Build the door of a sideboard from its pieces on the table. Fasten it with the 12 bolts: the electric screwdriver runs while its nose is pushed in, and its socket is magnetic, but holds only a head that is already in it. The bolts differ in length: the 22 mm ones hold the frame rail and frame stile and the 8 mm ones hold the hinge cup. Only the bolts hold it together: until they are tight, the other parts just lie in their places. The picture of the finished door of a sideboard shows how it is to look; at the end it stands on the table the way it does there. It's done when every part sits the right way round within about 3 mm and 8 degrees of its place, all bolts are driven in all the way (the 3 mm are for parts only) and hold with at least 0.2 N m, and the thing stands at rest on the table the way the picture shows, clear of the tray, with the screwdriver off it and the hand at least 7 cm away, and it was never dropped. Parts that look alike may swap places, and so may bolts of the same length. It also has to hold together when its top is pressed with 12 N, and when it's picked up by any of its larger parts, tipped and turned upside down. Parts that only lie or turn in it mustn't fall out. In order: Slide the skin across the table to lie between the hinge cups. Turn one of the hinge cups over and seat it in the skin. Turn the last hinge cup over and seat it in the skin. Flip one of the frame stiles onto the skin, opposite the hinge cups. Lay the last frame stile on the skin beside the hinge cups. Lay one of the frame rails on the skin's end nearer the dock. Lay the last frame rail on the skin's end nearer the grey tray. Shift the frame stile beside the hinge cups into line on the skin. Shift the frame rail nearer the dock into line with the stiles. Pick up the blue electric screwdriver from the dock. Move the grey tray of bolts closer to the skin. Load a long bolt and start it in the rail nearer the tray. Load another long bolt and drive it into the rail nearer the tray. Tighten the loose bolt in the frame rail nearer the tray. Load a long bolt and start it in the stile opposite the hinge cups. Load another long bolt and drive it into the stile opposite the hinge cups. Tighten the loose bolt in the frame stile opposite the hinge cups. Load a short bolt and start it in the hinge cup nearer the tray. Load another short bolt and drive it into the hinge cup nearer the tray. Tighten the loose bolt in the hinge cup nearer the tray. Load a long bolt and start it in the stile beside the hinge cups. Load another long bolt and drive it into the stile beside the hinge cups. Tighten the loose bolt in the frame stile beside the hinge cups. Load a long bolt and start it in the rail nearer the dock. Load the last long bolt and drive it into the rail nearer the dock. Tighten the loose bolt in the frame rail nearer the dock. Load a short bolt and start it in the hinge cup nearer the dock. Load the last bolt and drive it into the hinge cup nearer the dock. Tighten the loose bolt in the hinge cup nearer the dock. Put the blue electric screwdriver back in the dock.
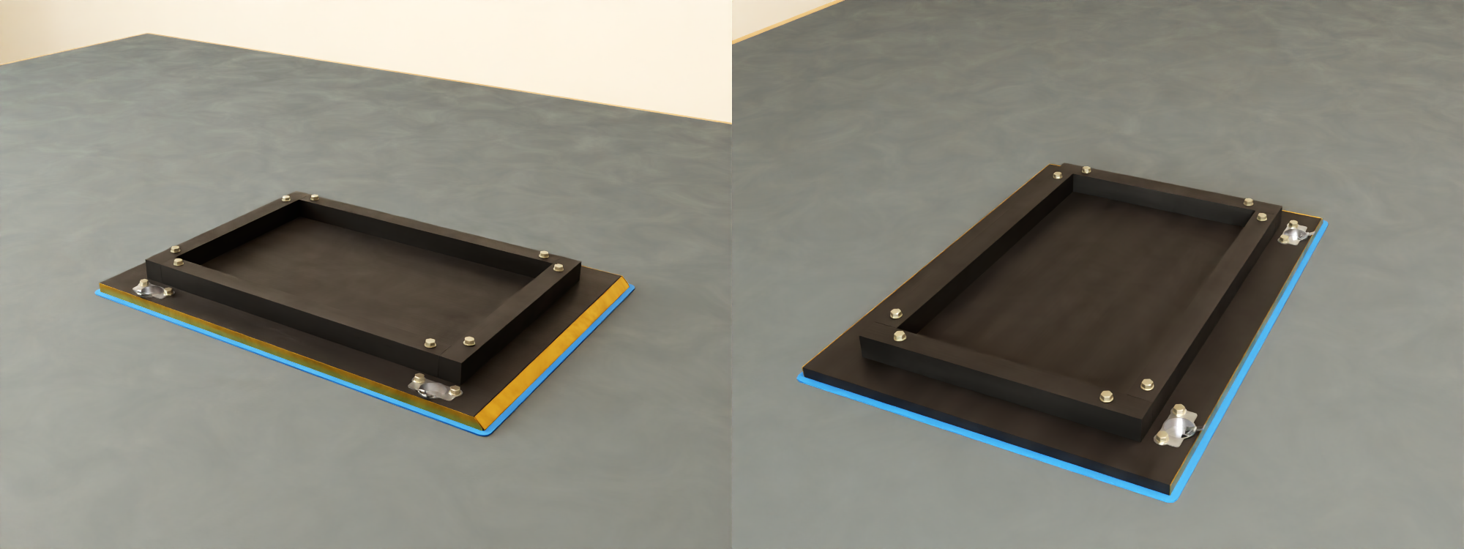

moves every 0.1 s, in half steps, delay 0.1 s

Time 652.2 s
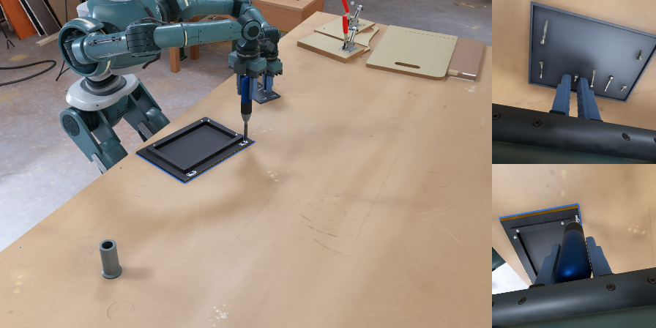C535 R504705630500600500579500438035e434649602 L524748721500600500440500580011e496691790

hold
L502502502502500500489
hold
hold
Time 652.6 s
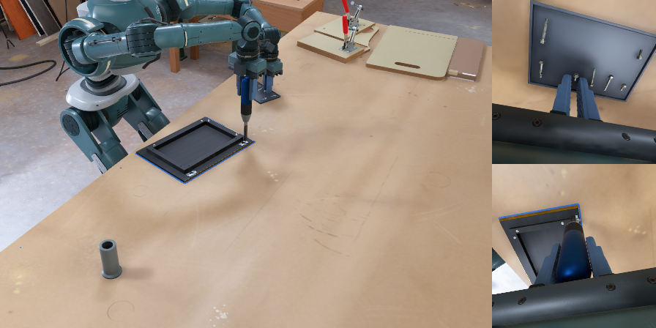C535 R504705630500600500579500438035e435649602 L524748721500600500440500580002e496691790

hold
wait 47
L498500500
R500500500 L498496500
R500504500 L498486500
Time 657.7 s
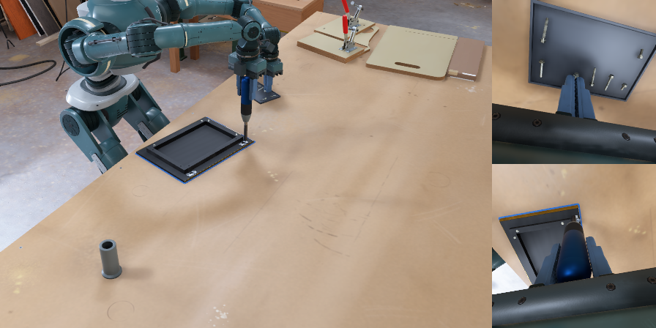C535 R504705630499600500579500438035e435649602 L524747721500600501440500580002e496691790

R500508500 L500474498
R500510500 L497470494496498502500
R500510498 L492468485491496507500
R500510498 L485468473485496514500
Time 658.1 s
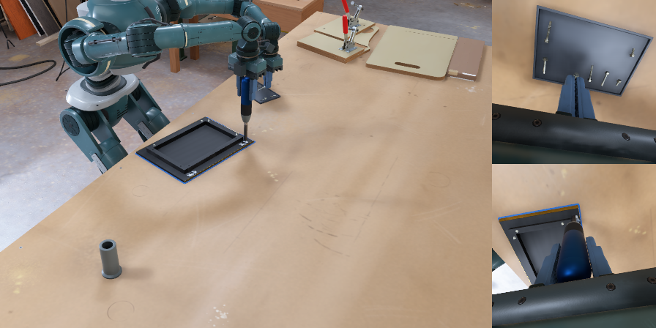C535 R504706630500600500579500438035e435649602 L523741720498600497439501579002e497690790

L478470460478494520500
L473472451472490523500
L471472449472490523500
L471472449472490525500
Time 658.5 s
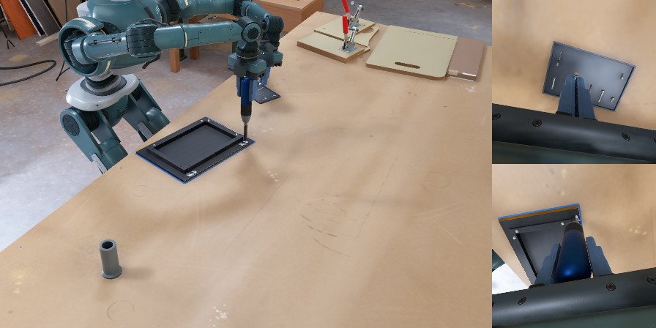C535 R504706630500600500579500438035e434649602 L517735710484596479434505575002e497690790

L473474449470490525500
L473478451470490525500
L471480451472490525500
L471482449472490525500
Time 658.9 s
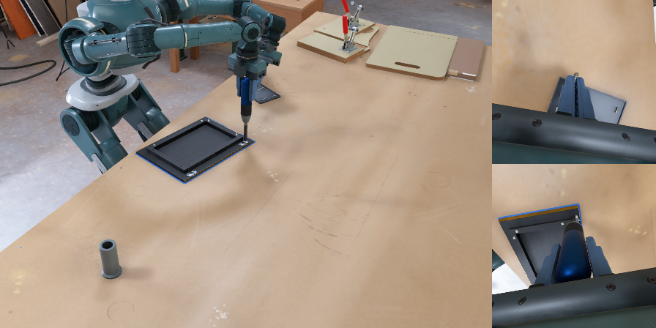C535 R504706630500600500579500438035e434650602 L511730699469585458427507568002e497693789

L473484449470490523500e496510500
L473486449470490523500
L473486451470490525500
L473488451470490525500
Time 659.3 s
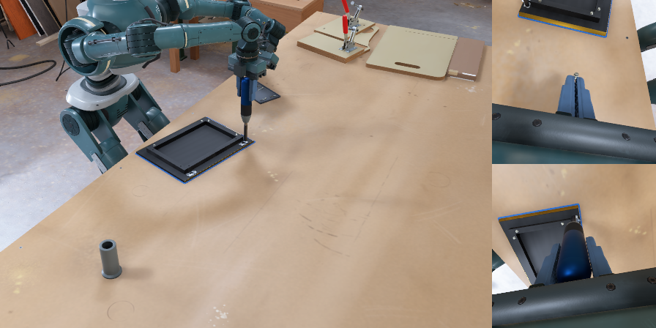C535 R504706630500600500579500438035e435649602 L504727688459567439421508561002e496696789

L475492450472490525500
L475496450472490523500
R500504500 L477500452472490523500
R500502500 L475502452470490523500
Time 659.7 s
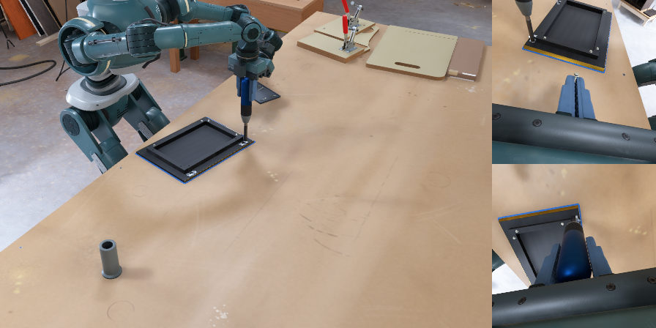C535 R504706630500600500579500438035e435649602 L499725677454545424416505554002e494703788

R500502500 L475500454472490523500
R500502500 L478500460476492523500
L485500469480494516500
L490502481487494509500
